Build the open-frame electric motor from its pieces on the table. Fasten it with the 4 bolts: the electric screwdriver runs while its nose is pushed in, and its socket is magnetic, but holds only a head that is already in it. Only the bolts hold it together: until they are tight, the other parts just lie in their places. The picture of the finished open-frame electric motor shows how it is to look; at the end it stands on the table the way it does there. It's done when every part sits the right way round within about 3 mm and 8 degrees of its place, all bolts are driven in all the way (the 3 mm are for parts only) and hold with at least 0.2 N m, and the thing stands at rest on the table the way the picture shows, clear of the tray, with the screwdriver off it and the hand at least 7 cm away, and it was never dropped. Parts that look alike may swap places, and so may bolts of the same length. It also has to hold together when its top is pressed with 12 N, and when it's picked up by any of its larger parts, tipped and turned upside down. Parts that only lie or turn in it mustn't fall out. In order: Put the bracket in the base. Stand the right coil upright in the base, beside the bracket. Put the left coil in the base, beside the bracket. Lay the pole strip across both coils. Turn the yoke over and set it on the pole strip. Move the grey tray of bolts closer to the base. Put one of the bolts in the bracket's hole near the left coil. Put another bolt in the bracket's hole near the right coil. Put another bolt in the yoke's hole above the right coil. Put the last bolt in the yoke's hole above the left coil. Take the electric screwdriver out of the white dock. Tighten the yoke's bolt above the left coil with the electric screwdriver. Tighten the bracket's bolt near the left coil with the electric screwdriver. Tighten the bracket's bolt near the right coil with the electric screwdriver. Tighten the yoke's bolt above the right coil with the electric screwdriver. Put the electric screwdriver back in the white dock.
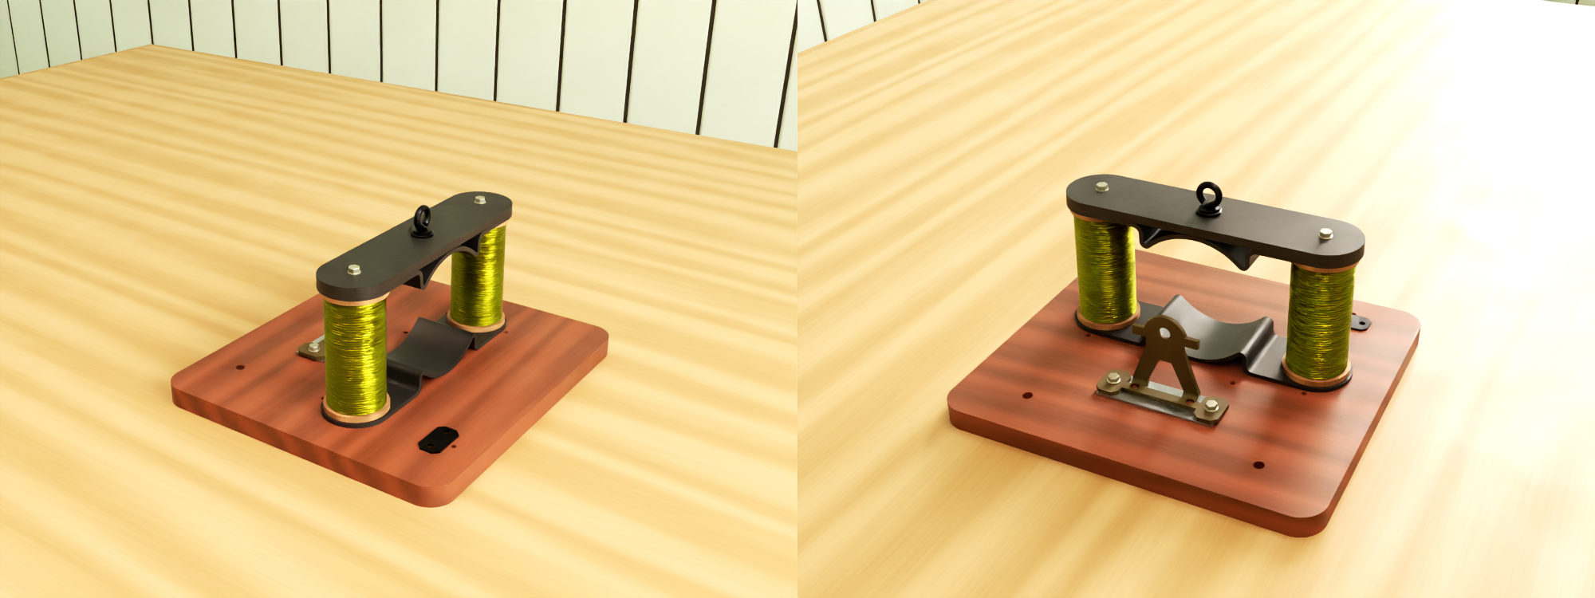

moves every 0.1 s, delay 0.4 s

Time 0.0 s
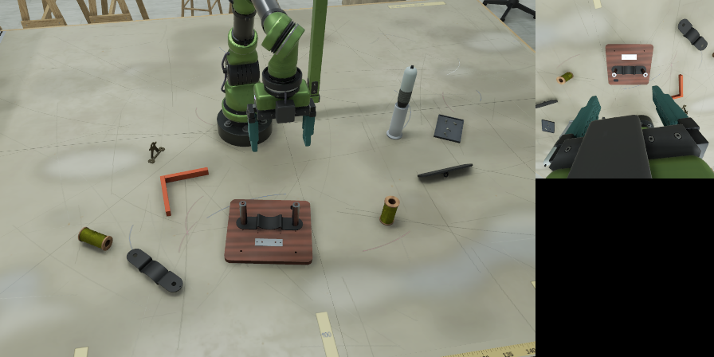C546 R507643421500600500401500486094e491593496

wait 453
R498501502
R494502505
R486506511500498500500
R479510518500496500500
R472514524500493500500
R466517528500490500494
R462519532500488500500
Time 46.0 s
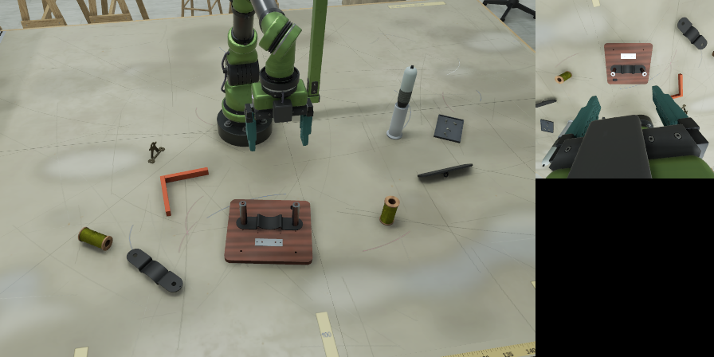C546 R505644422500600500401500485094e490592498

R460519533500487500485
R460518533501486500500
R461518534501487501489
R461519534500487501500
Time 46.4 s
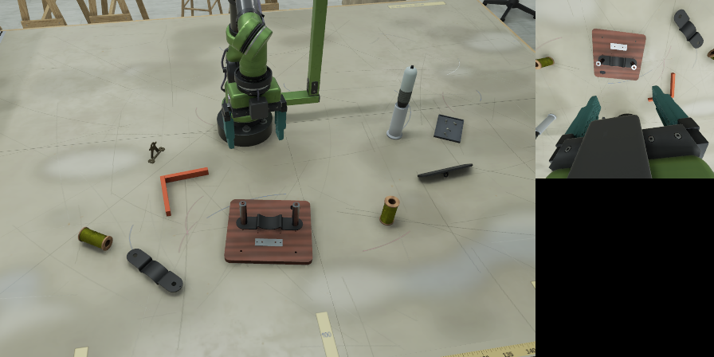C546 R493651433500600499404500474094e487589509

R461520532500487500490
R462521531501487500500
R464521531501487501492
R464521532500487501500
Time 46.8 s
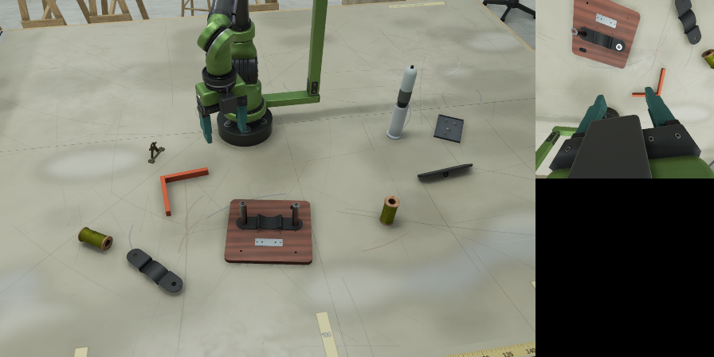C546 R476659448500600499411500455070e484587523

R462521531500487500500
R462522531501487500500
R462522532501487501500
R462523532500487501500
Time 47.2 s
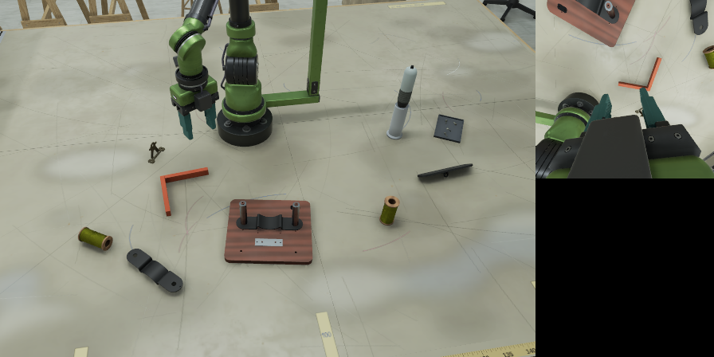C546 R457669464500600499423499436052e484587533

R462525531500487500500
R464528529500486500500
R465530528500486501500
R467531527501488501500
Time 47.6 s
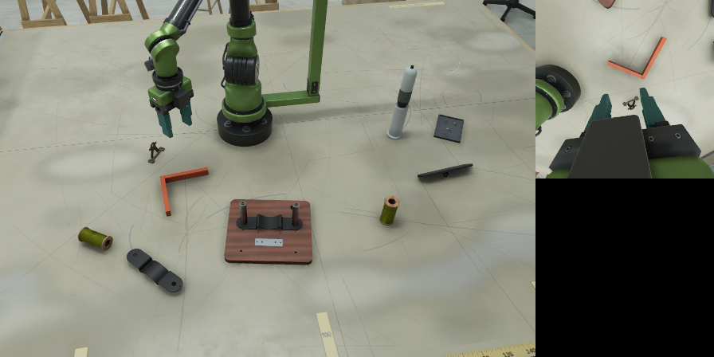C546 R441679478500600500437500422052e483587534

R471532523501489501500
R478531517500491501500
R487529511500494501500
R494523505
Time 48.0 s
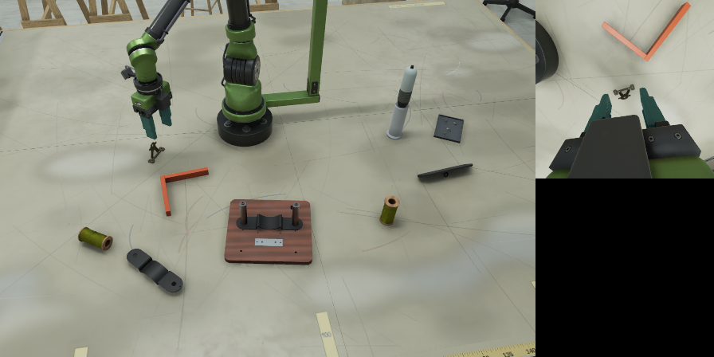C546 R426692490500600500453500411052e479587522

R497515502
R499508500
hold
hold
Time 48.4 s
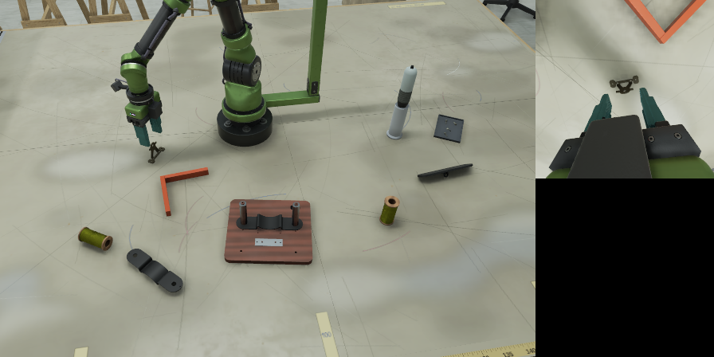C546 R419704496500600500462500408052e472590508

R500500500
hold
hold
hold
hold
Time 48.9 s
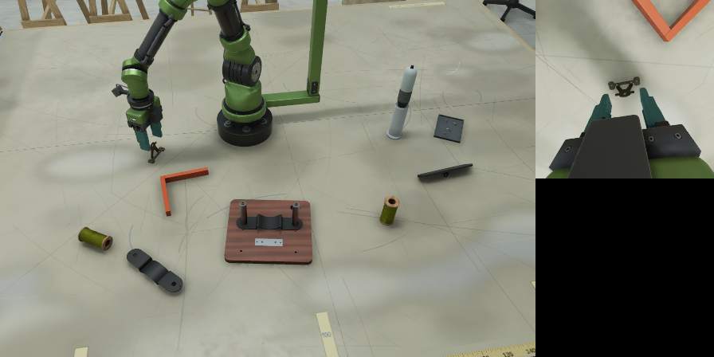C546 R419706496499600500462500408052e470591506

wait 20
R500502500
R500505501
R501510501
R501515500
R500516500e486505493
R500512500
R500507500
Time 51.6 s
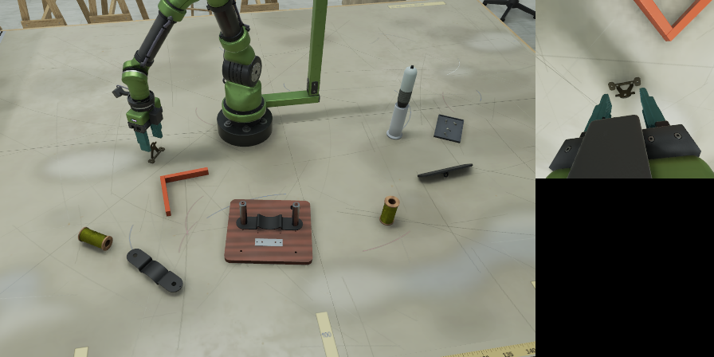C546 R419709496499600500462500408052e469591504

hold
hold
R500500500500500500460
R500500500500500500460
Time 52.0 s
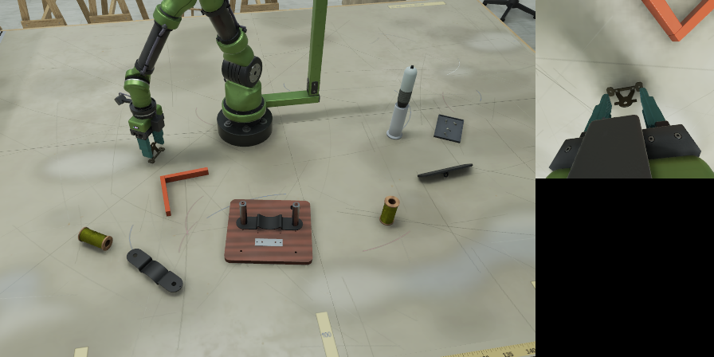C546 R419714496499600500462500408052e465593502

R500500500500500500460
hold
R500500500500500500460
R500500500500500500490
R500500500500500500490
R500500500500500500490
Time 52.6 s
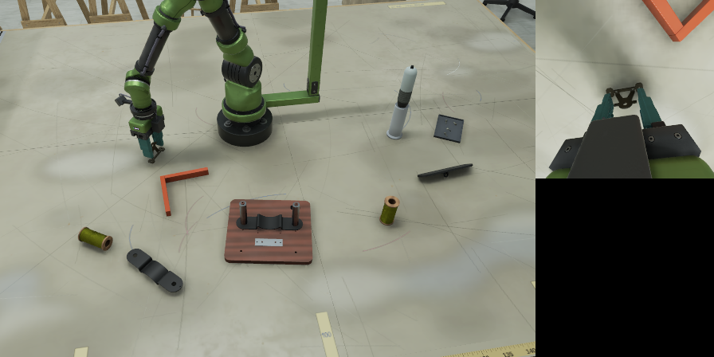C546 R419714496499600500462500408036e465593502

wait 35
R500498500
R500493500
R502488498
R506484494
R513481487500503500500
R521480480500507500500
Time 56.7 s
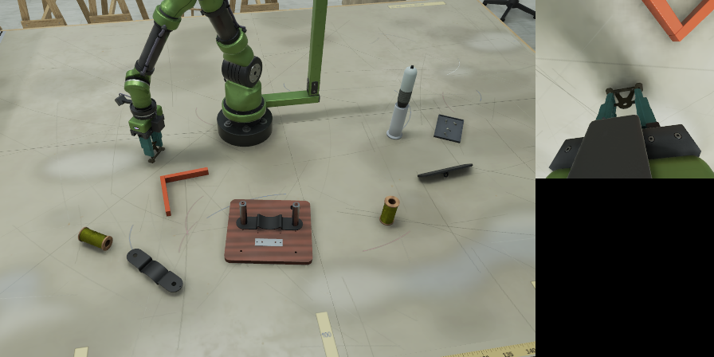C546 R419713496499600500462500408035e465593503

R527480473500511499500
R532480468500513499500
R535481466500515500500
R536483466500516500500
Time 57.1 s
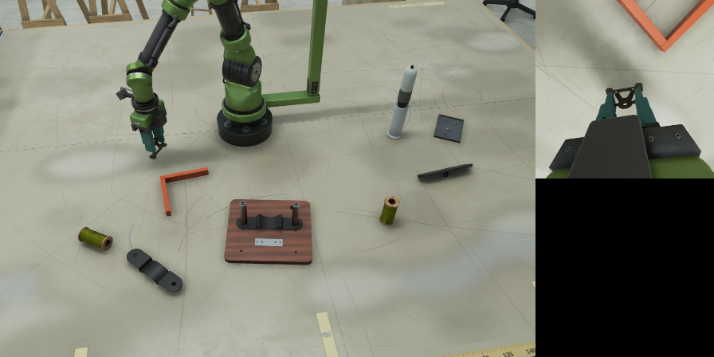C546 R425705491499600500457500410035e474589509

R535484466500516499500
R536484465499516499500
R537485465499516500500
R537486465500516500500
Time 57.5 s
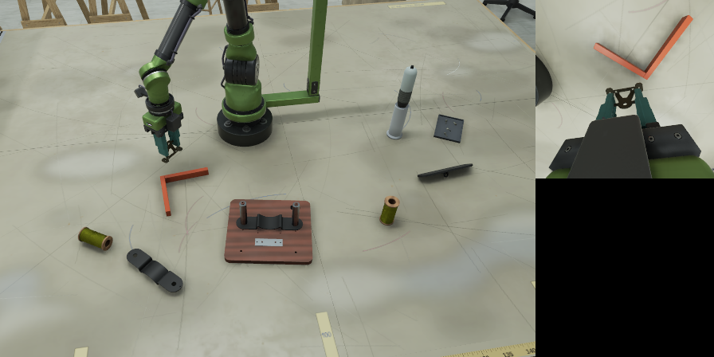C546 R439697476499600501439500420035e480587518

R537486465500516499500
R538487464500516499500
R538489463500515499500
R538490463500515500500
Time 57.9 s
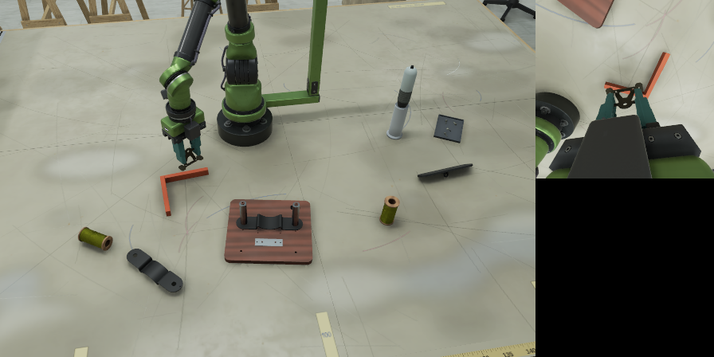C546 R453691463499600500424499435035e481587519

R538492463499516500500
R538496463499516500500
R538500464500515499500
R539505464500515499500
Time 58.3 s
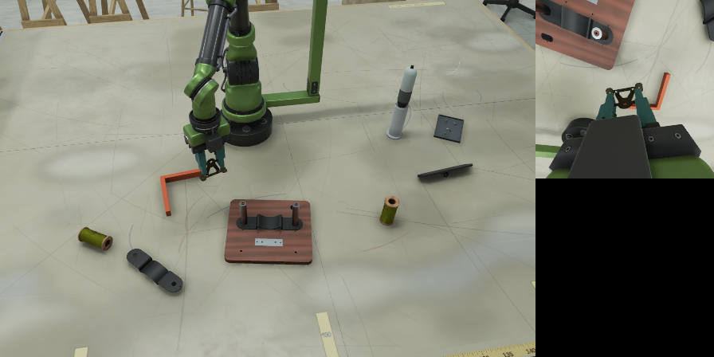C546 R471685445500600501410500456035e485588510

R538512465499515500500
R535520467499515500500
R528527473499515500500
R520534480499513500500
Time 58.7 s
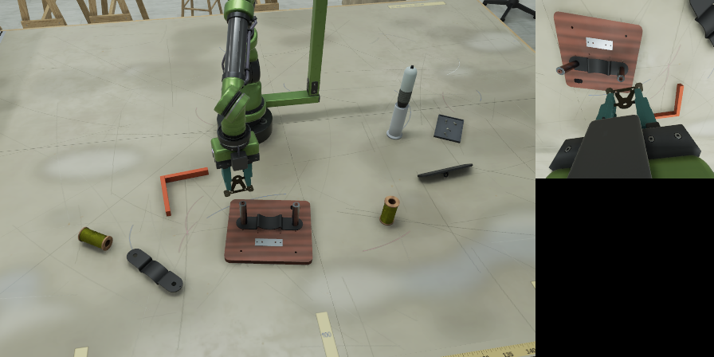C546 R488685429500600501402501479035e491592497

R511537487499509500500
R505535494500505500500
R501527498
R499517499
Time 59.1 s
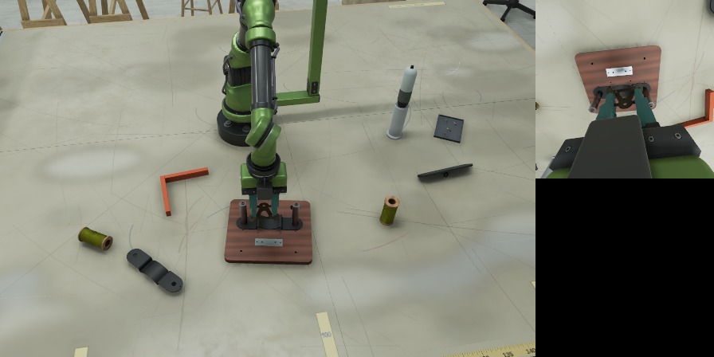C546 R501696417500600501400500500035e498600484

R498509500
hold
hold
R500500500
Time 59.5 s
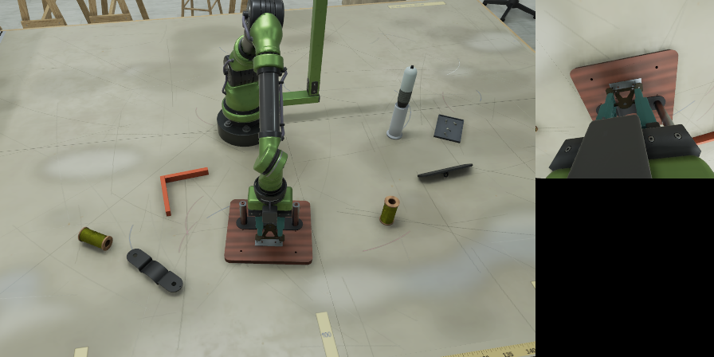C546 R502708415500600501400500505035e500605478

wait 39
R500501500
R500503500
R499504500
R499504500
hold
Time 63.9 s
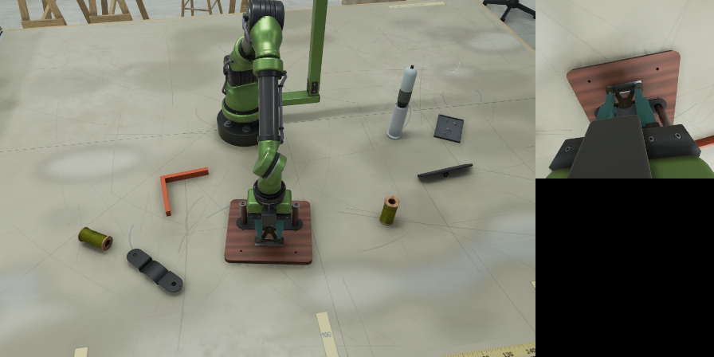C546 R502709415500600501400500504035e500605477

R500501500
R500501500
R500502500
hold
